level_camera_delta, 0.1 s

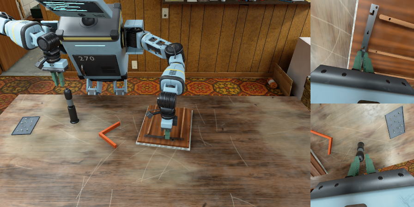R -466 576 1021, 0 100 1, -99 0 16, 18. L 57 786 875, 2 100 0, 16 0 99, 7. Base. Camera 1587, 0 56 83, 100 0 0

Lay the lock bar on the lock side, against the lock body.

R500500500500500500500 L499502500500500500493 B500500500
